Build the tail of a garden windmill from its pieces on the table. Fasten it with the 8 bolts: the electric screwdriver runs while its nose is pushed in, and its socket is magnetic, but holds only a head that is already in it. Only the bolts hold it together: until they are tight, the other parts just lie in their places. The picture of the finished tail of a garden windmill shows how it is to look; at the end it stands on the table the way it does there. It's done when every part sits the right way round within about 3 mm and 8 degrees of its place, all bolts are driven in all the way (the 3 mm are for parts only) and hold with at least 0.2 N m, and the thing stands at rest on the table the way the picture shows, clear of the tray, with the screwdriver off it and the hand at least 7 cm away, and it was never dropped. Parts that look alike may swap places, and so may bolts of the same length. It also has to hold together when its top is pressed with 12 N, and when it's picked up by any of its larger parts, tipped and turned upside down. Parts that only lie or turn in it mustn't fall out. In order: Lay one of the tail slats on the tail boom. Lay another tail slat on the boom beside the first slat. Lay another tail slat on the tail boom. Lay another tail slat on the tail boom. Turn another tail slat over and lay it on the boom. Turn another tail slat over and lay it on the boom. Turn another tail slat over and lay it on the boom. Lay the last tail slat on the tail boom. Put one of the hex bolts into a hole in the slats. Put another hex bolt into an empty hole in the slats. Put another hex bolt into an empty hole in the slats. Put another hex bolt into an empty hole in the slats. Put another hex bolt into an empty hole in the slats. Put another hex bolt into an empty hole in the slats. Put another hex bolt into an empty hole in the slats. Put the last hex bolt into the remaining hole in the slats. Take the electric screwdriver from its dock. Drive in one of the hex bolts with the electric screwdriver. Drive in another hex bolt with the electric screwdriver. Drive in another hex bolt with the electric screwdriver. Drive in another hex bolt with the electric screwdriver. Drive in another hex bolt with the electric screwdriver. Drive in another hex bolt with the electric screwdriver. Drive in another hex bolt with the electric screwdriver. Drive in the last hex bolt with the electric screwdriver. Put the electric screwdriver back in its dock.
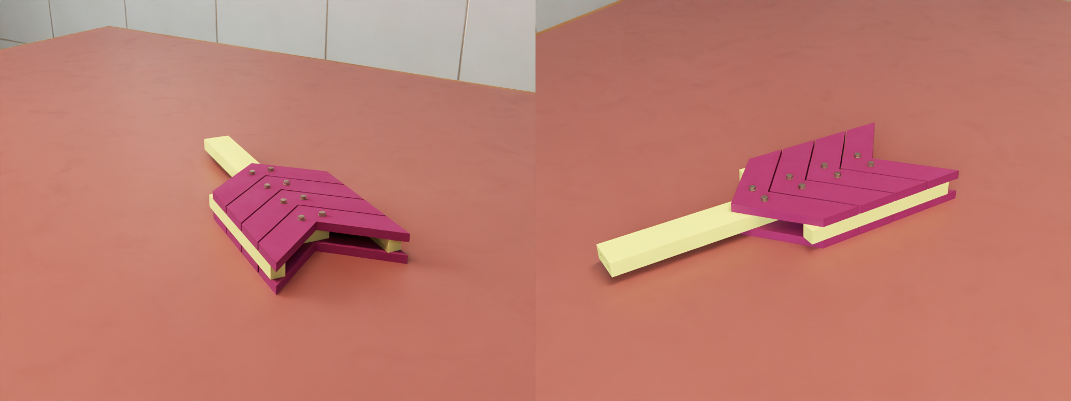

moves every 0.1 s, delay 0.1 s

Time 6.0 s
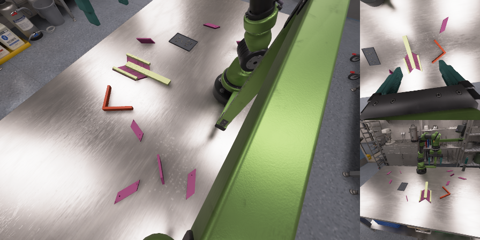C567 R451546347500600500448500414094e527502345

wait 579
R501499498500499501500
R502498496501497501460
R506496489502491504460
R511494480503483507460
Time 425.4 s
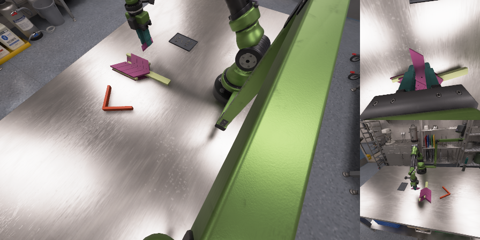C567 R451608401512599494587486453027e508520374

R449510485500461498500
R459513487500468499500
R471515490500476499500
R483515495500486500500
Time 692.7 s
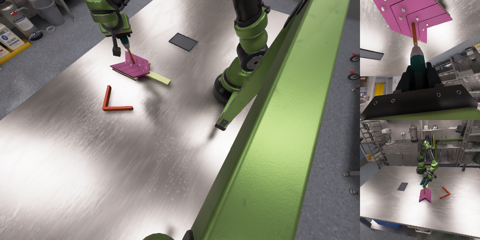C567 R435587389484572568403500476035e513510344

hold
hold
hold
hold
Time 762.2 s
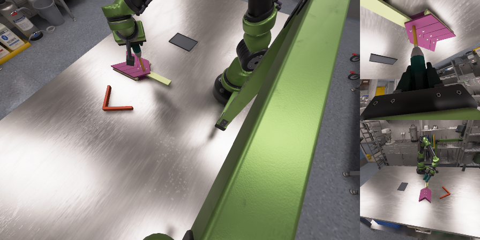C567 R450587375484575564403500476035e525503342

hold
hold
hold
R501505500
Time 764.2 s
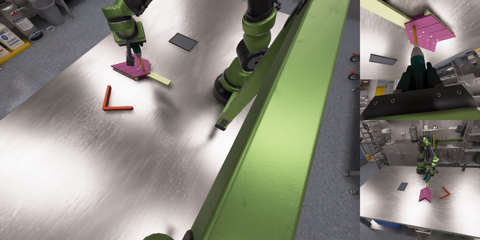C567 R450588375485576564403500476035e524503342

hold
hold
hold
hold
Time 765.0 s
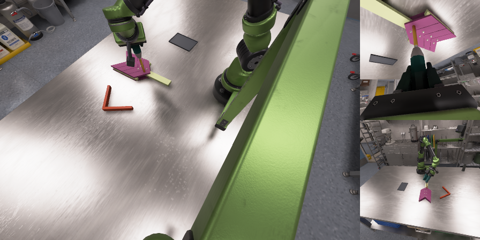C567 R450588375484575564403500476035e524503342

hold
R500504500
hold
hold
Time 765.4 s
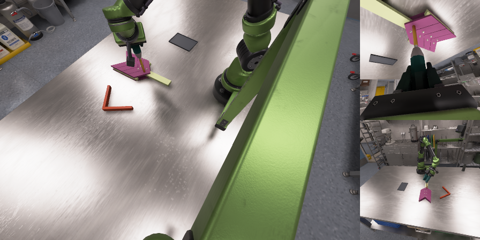C567 R450588375484576564403500476035e524503342

hold
hold
R501504499
hold
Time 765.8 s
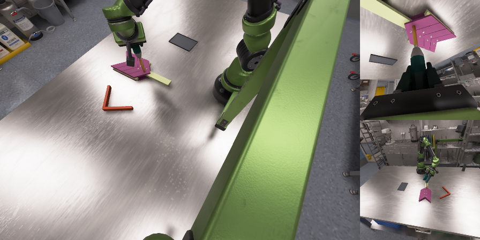C567 R450588375485576563403500476035e524503342

hold
hold
hold
hold
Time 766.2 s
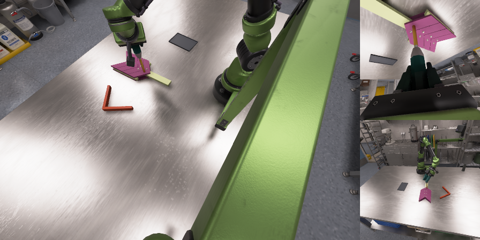C567 R450588375484576564403500476035e524503342

hold
hold
hold
hold
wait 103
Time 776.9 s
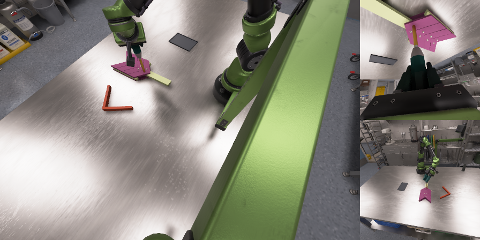C567 R450588375484576564403500476035e524503342

hold
hold
hold
hold
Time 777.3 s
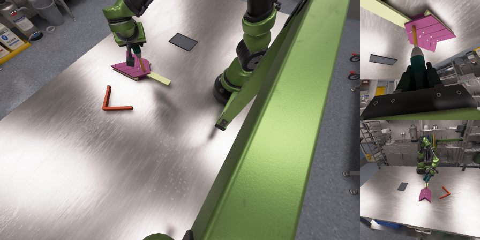C567 R450588375484576564403500476035e524503342

hold
hold
hold
hold
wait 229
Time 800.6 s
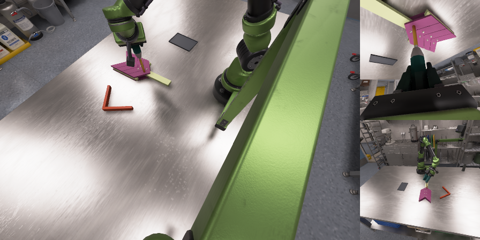C567 R450588375484576564403500476035e524503342

hold
hold
hold
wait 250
R501501500
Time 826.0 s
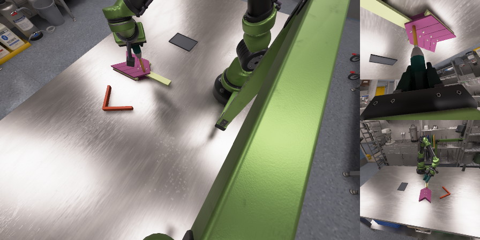C567 R450588375484576564403500476035e524503342

R500499500
R499500505496500499500
R498502510491500498500
R497504516487500497500
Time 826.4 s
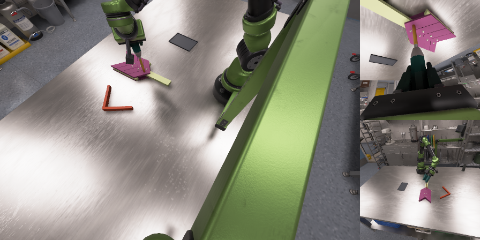C567 R449588376485578560403500476035e525503343

R496505519484500496500
R496507520483500495500
R495508519484500496500
R496507516486500497500
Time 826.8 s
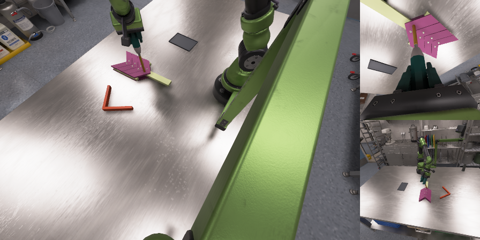C567 R448590384491592539403501476035e523504350

R497504512490500498500
R498498506495500499500
R500492501
R500491499
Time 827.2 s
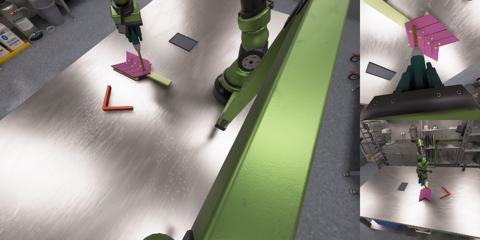C567 R447592388494596526403500476035e520506356

R500492500
R500489500
R499484499500499500500
R497479492501495501500
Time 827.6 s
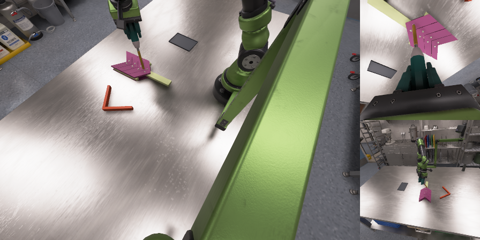C567 R447587388494596526403500476035e521506355

R494477482501490501500
R491478469502483501500
R489480458503478502500
R488483452504475503500
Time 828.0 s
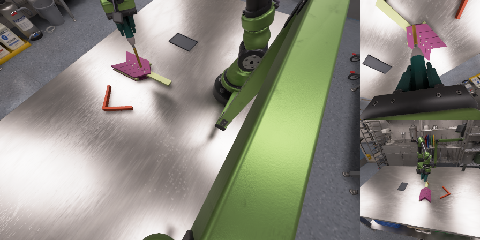C567 R444578378487595527409500458035e525503353

R488485450504474503500
R489488450503474503500
R491489451502476503500
R493490450502476503500
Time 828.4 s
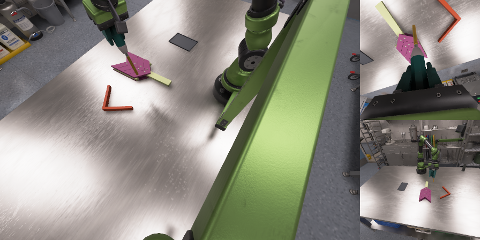C567 R439572357473593525431499427035e530501348

R493490449502475504500
R495491446501474504500
R497492445501475504500
R499492444501475505500
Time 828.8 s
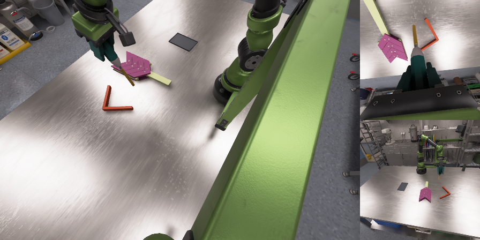C567 R437569335460591515462499407035e533500345

R500493444500475505500
R502494446500475504500
R504495446500476504500
R506495445499476504500
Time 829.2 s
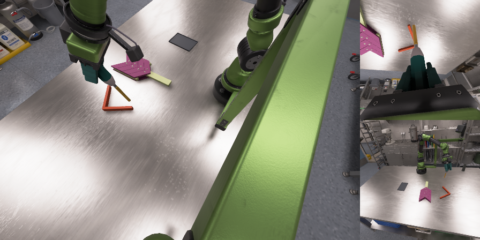C567 R437566311452588499499498400035e534499343

R508494443499475504500
R509494442498475505500
R511494442498475505500
R512495445498475504500e488504500
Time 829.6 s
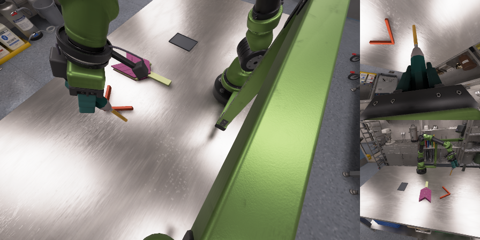C567 R440564287450584479535498406035e533500341

R513496447497476503500
R515496447497476503500
R519496444497475503500
R521497443496475503500
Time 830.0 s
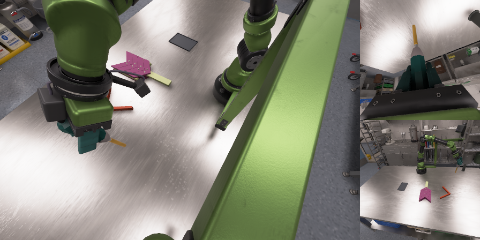C567 R447563263457581459566498425035e527502340

R522498444496475503500
R524498446496475502500
R525498449496476502500
R525499452496477501500
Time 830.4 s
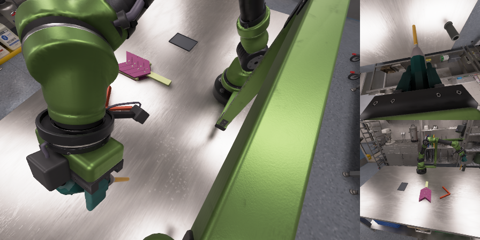C567 R456562240473577442589497454035e518507337

R526500455496478501500
R528501456496478501500
R530502456495478501500
R530503456495478500500
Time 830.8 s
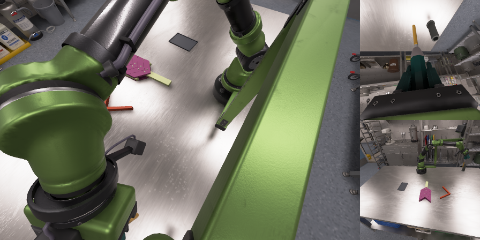C567 R468562220493573432599497486035e508515330

R530503458496479500500
R528503461497483500500
R524503466498487500500
R517505473499492499500
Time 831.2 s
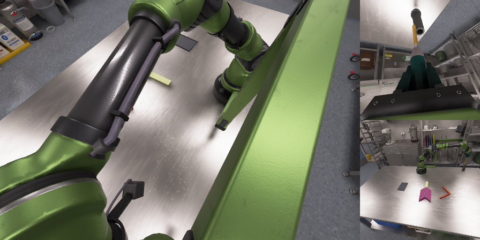C567 R480564203513569429599497515035e501526318

R511509480499497500500
R507515487
R505521491501500501500
R504526493504500502500e498512490
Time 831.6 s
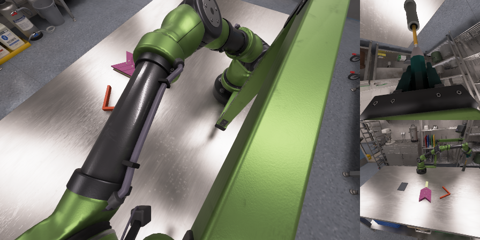C567 R485569195516568429598497519035e502532309

R503529493506500503500
R503530494506500503500e497517488
R504531495505500503500e495519490
R502527497503500502500
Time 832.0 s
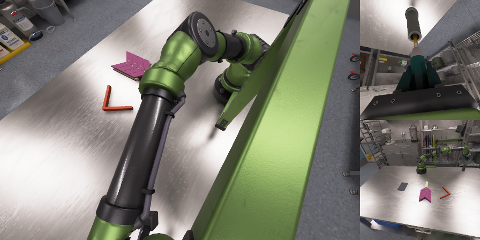C567 R486582192514574435598499520035e501538304

R501520498502500501500e496511497
R500512500
R500506501
hold
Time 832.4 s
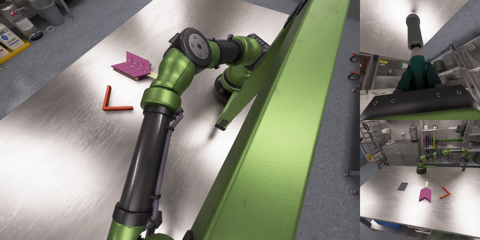C567 R487590191512576436598500519035e499543303

hold
hold
R500500500
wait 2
R500499500
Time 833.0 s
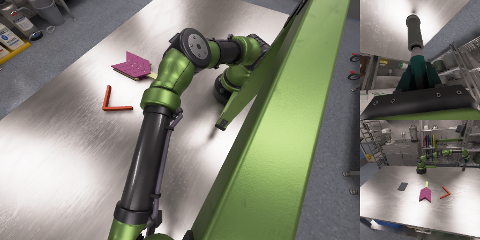C567 R487590191512576436598500519035e499543303

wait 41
R500500500
R500501500
R500503500
R500505500
R499505501
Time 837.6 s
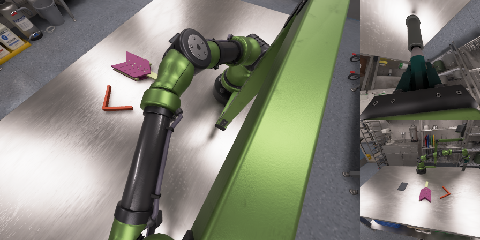C567 R487591191512576437598500519035e499543303

R499504501
R500502500
hold
R500500500500500500523
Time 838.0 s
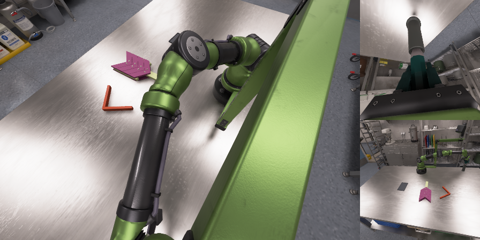C567 R487593191512576436598500519035e498544303

hold
hold
hold
hold
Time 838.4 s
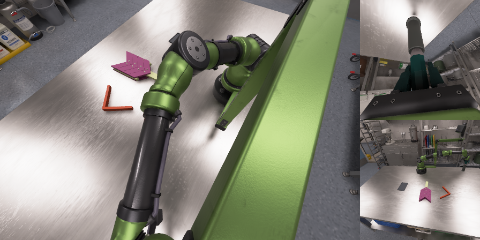C567 R487593191512576436598500519048e498544303

hold
R500500501
R500498503
R499493506
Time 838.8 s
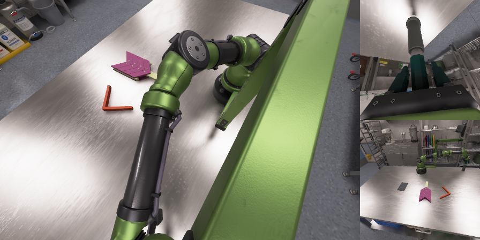C567 R487593191512576436598500519058e498544303

R498487510
R497481516
R496475521
R495472523
